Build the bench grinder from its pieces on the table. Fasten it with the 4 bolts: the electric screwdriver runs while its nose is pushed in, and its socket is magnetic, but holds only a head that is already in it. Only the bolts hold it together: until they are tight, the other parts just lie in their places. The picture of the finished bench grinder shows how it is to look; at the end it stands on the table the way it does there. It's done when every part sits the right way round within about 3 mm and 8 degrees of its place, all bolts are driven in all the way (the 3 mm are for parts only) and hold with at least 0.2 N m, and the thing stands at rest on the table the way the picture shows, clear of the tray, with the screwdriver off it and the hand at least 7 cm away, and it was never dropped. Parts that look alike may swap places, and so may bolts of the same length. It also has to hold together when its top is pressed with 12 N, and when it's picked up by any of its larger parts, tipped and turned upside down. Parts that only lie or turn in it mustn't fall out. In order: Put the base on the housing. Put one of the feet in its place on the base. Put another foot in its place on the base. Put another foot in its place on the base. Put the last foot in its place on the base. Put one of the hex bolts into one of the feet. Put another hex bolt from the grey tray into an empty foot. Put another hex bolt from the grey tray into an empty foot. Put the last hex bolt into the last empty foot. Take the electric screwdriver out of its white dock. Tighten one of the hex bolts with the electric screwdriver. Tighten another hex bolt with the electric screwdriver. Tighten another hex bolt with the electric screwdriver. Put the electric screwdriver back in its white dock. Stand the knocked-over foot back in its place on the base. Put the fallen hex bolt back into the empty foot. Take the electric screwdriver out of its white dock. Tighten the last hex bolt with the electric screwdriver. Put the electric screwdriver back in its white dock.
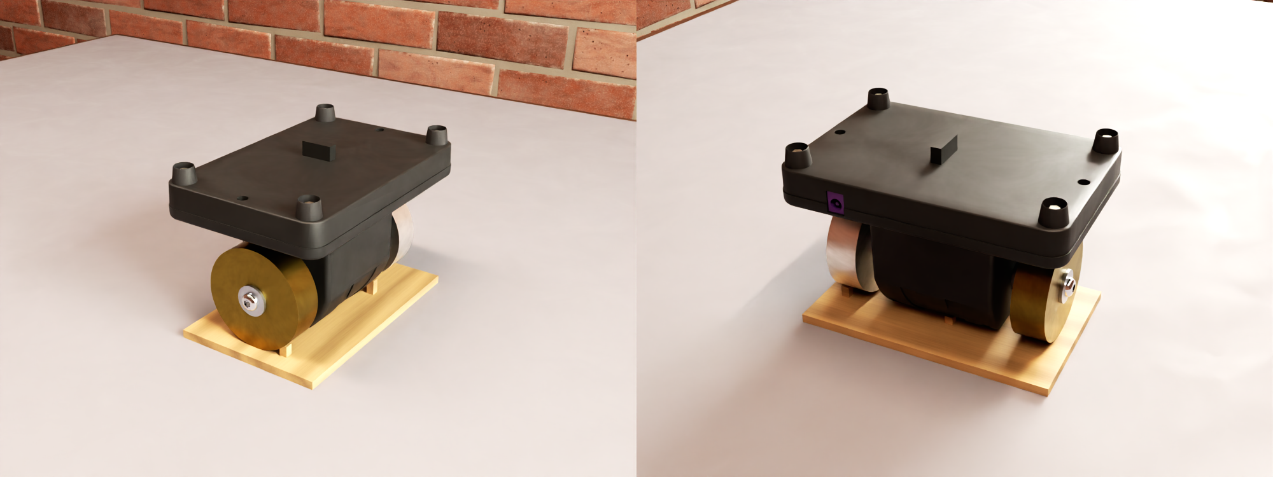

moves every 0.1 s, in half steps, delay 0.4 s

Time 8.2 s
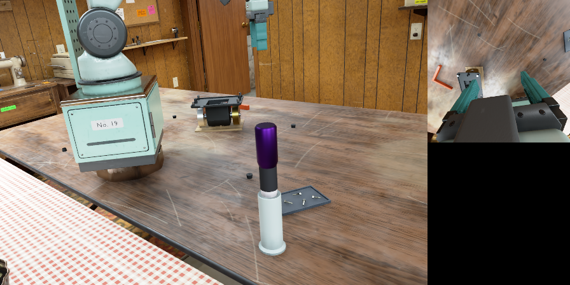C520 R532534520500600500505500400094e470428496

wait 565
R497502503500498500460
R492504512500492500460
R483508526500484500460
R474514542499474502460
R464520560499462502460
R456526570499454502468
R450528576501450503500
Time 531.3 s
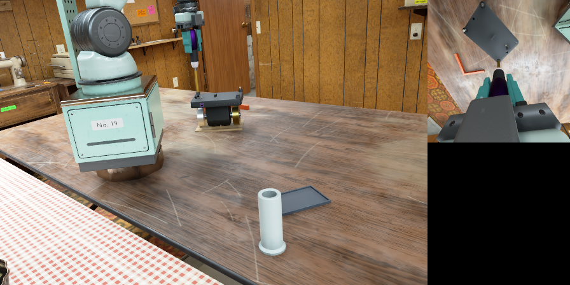C520 R480537578500600500430500428035e462430515

R498508499
hold
hold
hold
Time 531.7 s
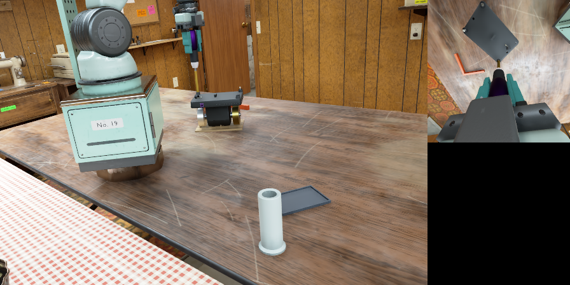C520 R480538578500600500430500428035e462430515

R500506500
hold
hold
hold
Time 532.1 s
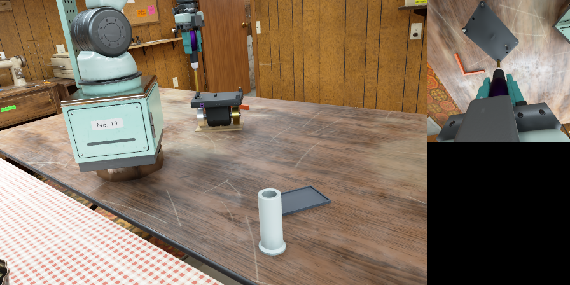C520 R480538578500600500430500428035e462430515

hold
hold
hold
R500506500
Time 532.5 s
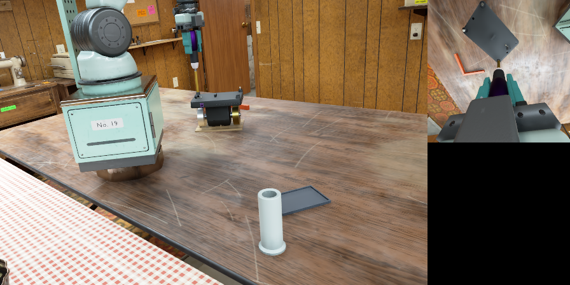C520 R480538578500600500430500428035e462430515

hold
hold
R500506500
hold
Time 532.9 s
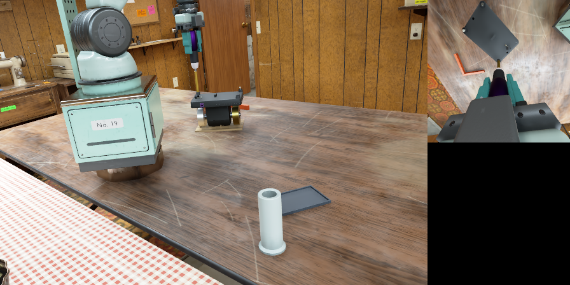C520 R480538578500600500430500428035e462430515

R498506499
R498506499
hold
R500506500
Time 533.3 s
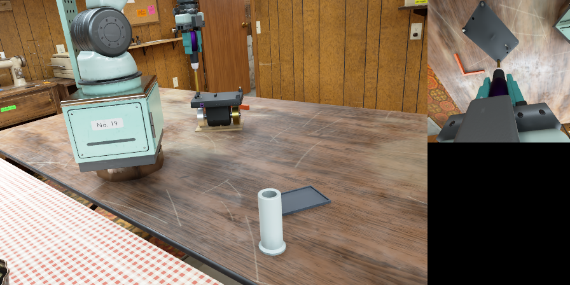C520 R480538578499600500430500428035e462430516

hold
R500506500
hold
hold
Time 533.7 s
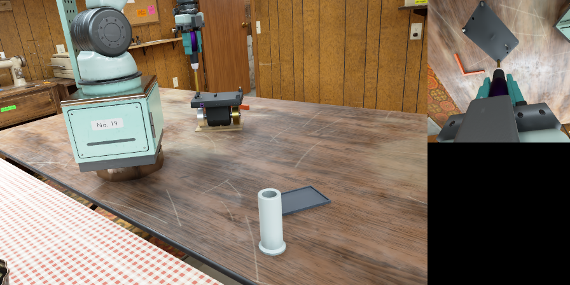C520 R480538578500600500430500428035e462430516

R498506499
hold
R500508500
hold
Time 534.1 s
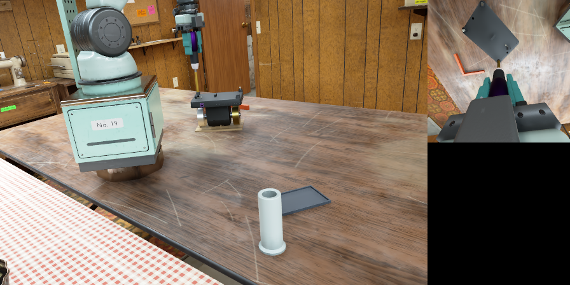C520 R480539578500600500430500428035e462430516

hold
R498506499
hold
hold
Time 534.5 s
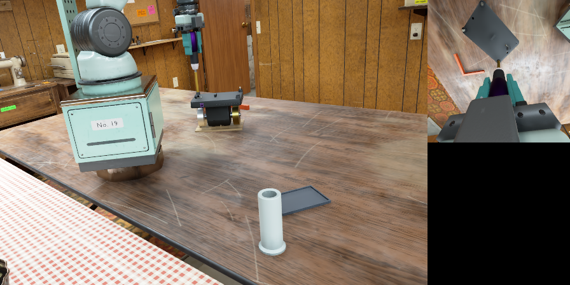C520 R480539578500600500430500428035e462430516

hold
hold
hold
hold
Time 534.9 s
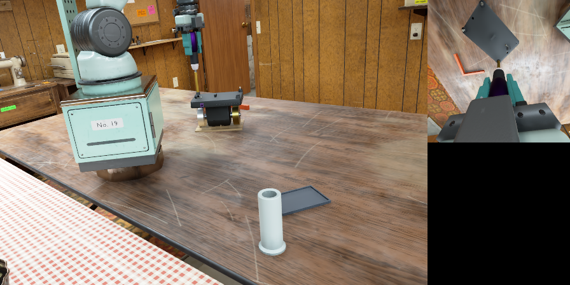C520 R480539578500600500430500428035e462430516

hold
hold
hold
hold
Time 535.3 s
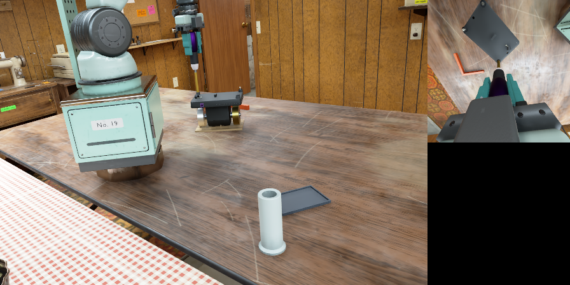C520 R480539578500600500431500428035e462430516

hold
hold
hold
hold
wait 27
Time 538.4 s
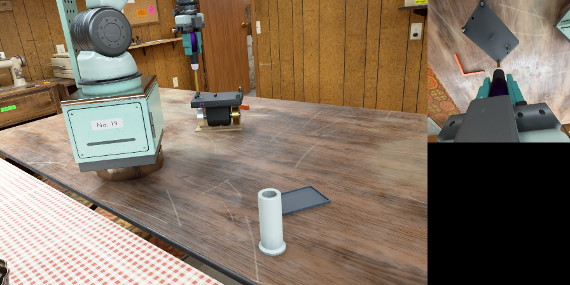C520 R480539578500600500430500428035e462430516

hold
hold
hold
hold
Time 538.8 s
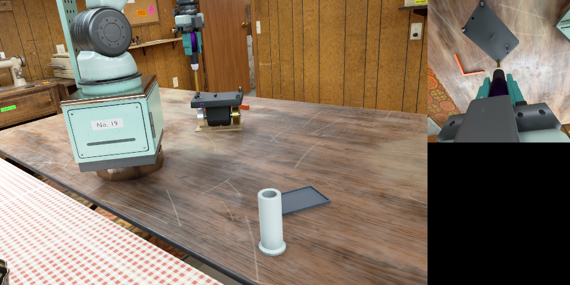C520 R480539578500600500430500428035e462430516

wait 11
R500500500
R500494500
R501490498
R501484498
R500474500
R497470501
R511470499
R533470496
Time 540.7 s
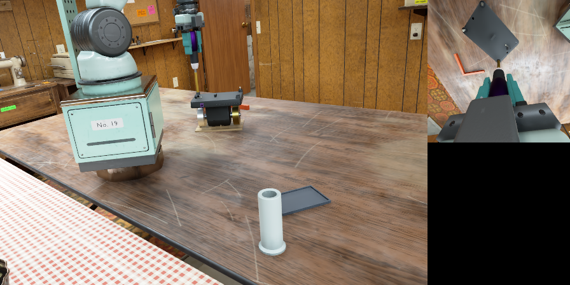C520 R480538578500600501430500428035e462430515

R556476491
R573482490
R588484488
R590486487
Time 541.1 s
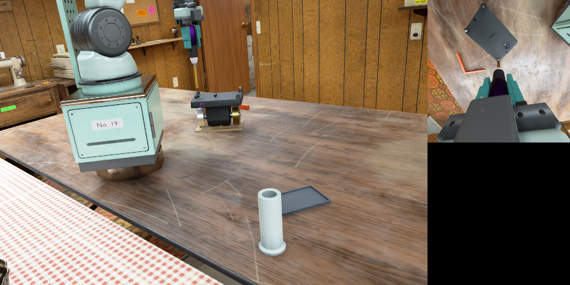C520 R480532578500600500430500428035e460428513

R593486486e544518493
R593484486
R576490487
R554496490
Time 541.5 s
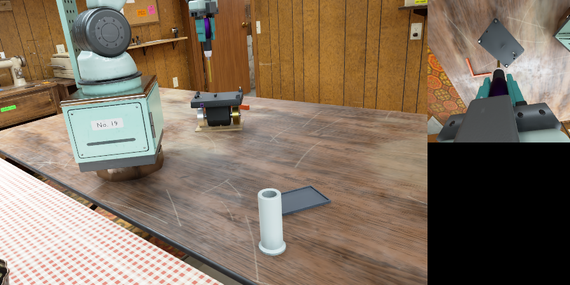C520 R495528576499600500430500428035e465430511

R529502495
R513506498
R503504499
hold
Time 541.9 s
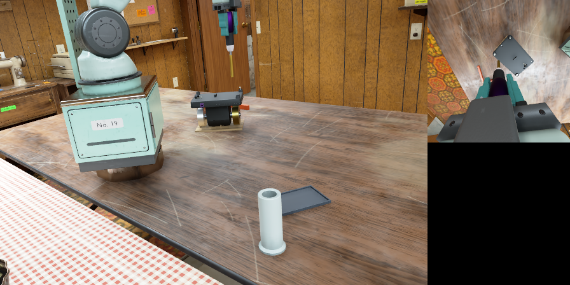C520 R513526573499600500430500428035e474434510

hold
hold
hold
hold
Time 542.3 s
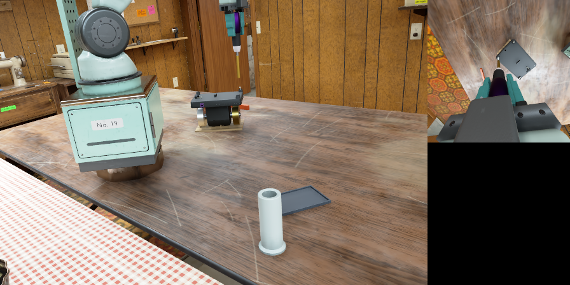C520 R518527572500600500430500429035e476435511

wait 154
R500500500
R503502499
R504506499501500503500
R507512498
R508518496501500503500
R506522496503500505500
R506522496503500505500
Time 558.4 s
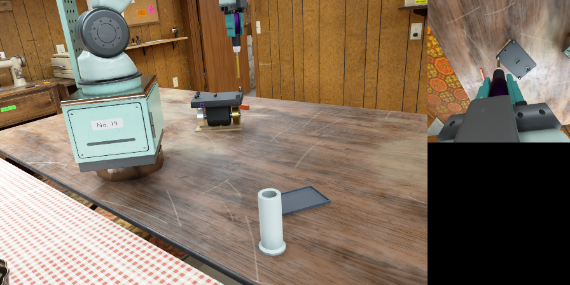C520 R518527572500600500430500428035e476435511

R507518498503500505500
R505514497
R503508499
hold
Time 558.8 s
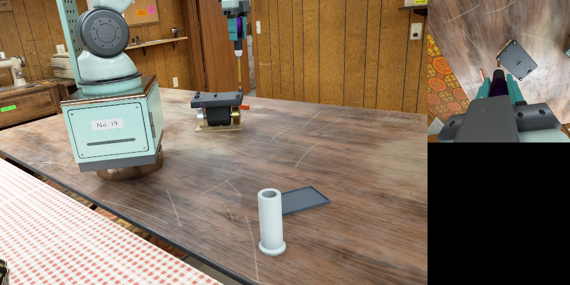C520 R520531571497600502430499429035e479437511

R500500500
hold
hold
hold
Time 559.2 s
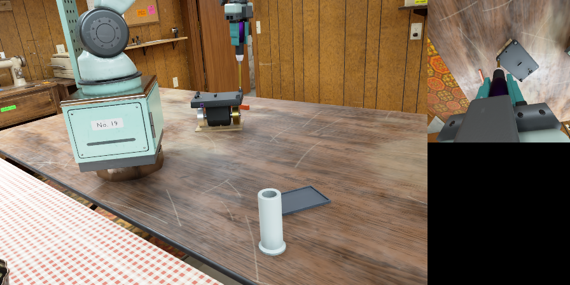C520 R521535571495600503430498429035e481439511

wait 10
R500500500
R499504502
R497506501
R498504499
R501506498
R501508498
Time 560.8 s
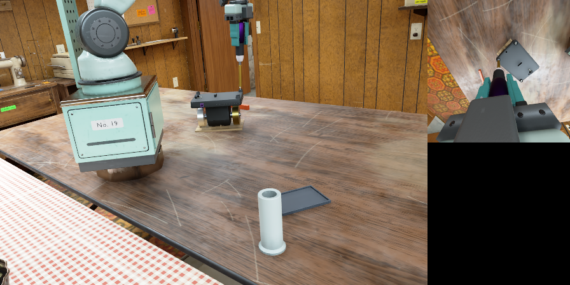C520 R521535571495600503430498429035e481439511

R499510497
R499512497
R498512499
R498512499
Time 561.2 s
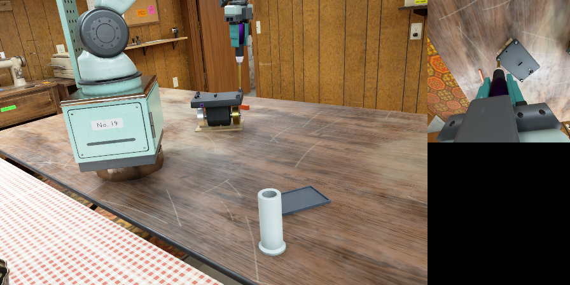C520 R521536571494600504430499429035e482439511

R496512499497500497500
R494512500496500494500
R492512499496500494500
R494514500496500494500
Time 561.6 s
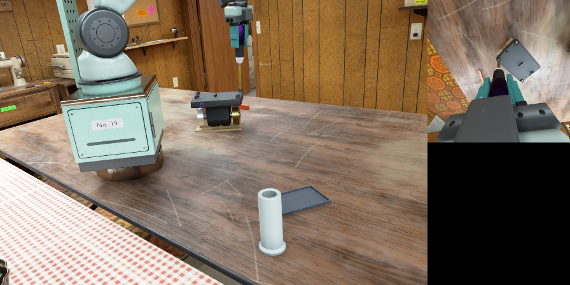C520 R521537572494600504430499429035e482439511

R494514500
R496516499497500497500
R503498499502500501500
R503498499501500503500
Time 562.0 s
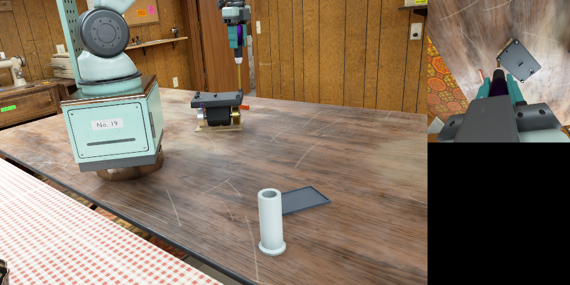C520 R519537572498600503430500428035e480438512

hold
hold
hold
hold
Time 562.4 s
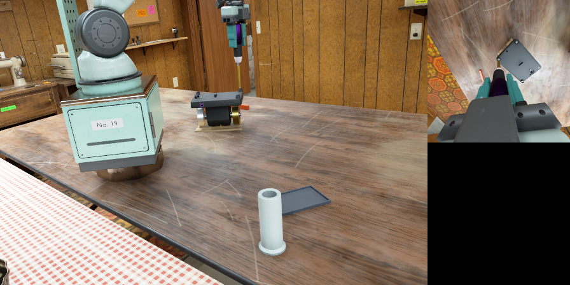C520 R519536572498600503430501429035e479438512

hold
hold
hold
hold
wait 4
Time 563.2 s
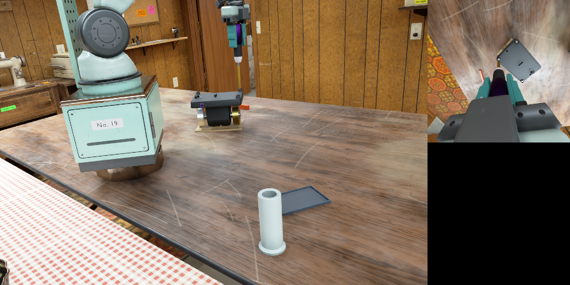C520 R519536573498600502430500428035e480438512

hold
R500506500
R498506499
R498508499
hold
R501508498501500503500
R503508497503500505500
R506508496502500507500
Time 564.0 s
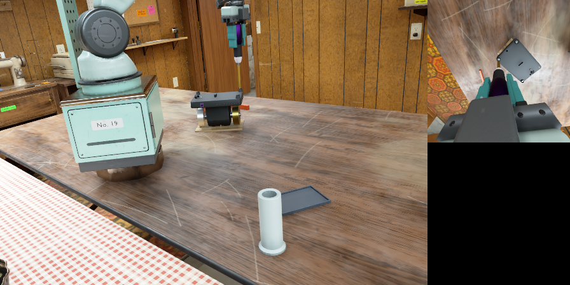C520 R519536573498600502430501428035e480438512

R506508496502500507500
R503510497502500507500
hold
R494508500498500499500
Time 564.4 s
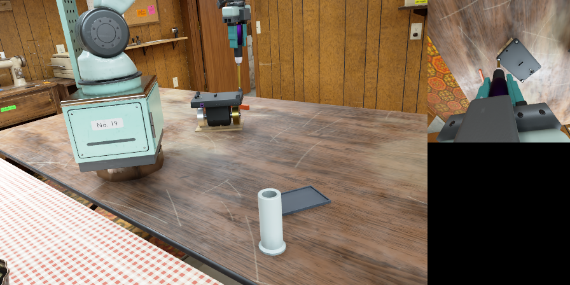C520 R520536572496600504430500429035e480438512

R491508501497500495500
R489508503496500494500
R491510503496500494500
R491510501
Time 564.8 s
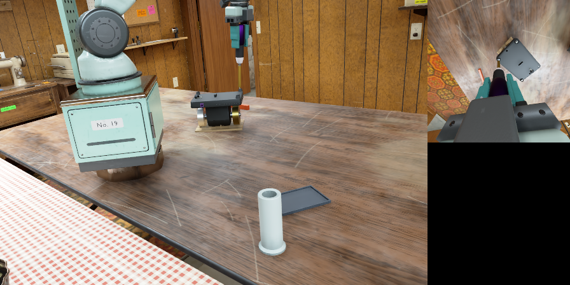C520 R521537572493600505430499429035e482439511

R494512500
R496514499
R496516499
hold
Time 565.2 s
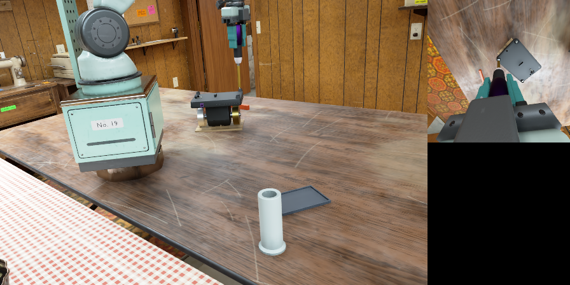C520 R519537572498600503430501429035e480438512

R500498500500500500500
R498498499
hold
hold
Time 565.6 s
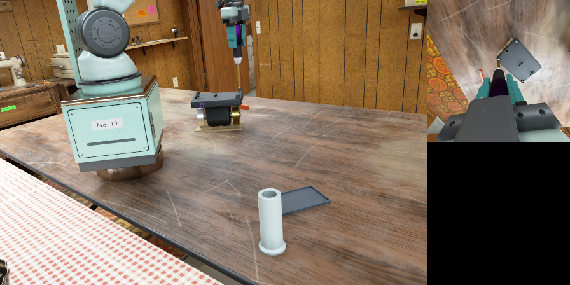C520 R519537573499600503430501429035e479438512

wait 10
R498506499
hold
R496508499
R496510499
hold
R496508501
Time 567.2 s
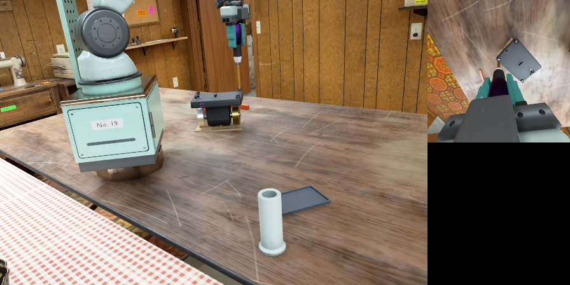C520 R519536572499600503430501429035e479437512

R496508499
R499508497
R499508496
hold
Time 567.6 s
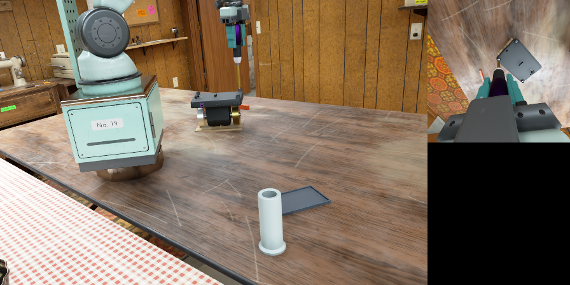C520 R518536572499600503430502429035e479437512

R500508500
R501508503497500503500
R499508504
R497508503
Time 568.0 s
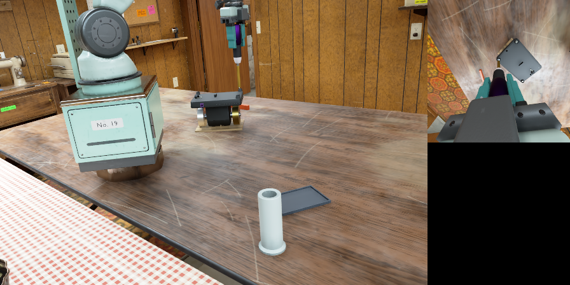C520 R518536572499600503430502429035e479437512

hold
R496508499
R495508496
R496508494
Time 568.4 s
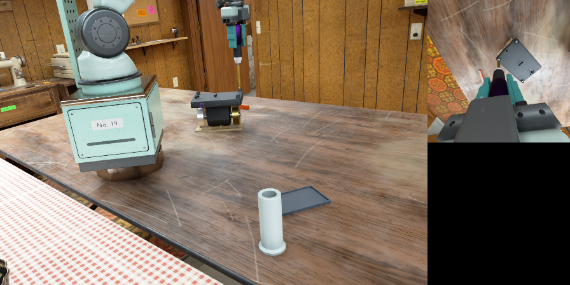C520 R519536573499600502430500429035e479438513

R497508495
R501508498
R502508501
R502510501
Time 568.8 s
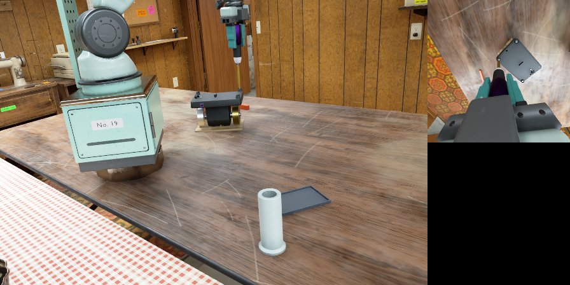C520 R518536573499600503430501429035e479438513

hold
R498512499
hold
R498514499
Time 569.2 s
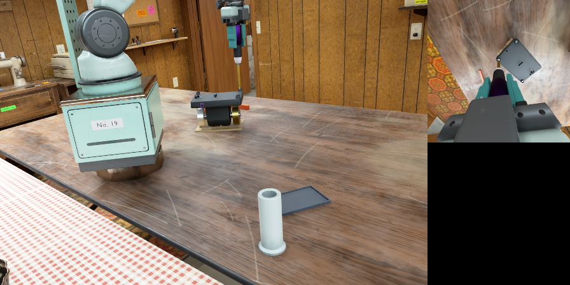C520 R519536572498600502430500429035e479438512

R498516499
R496518499
R502500501
hold
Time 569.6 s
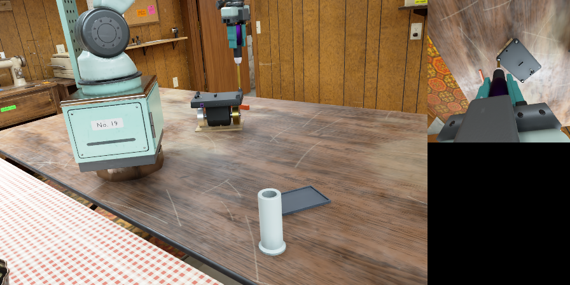C520 R519537573498600502430500429035e480438513

R503504499
hold
R500504500
hold
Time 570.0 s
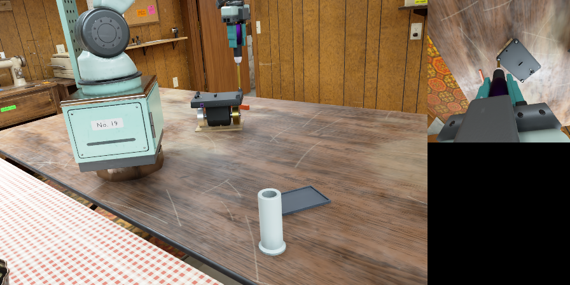C520 R519536573498600502430500429035e479438513

hold
hold
hold
hold
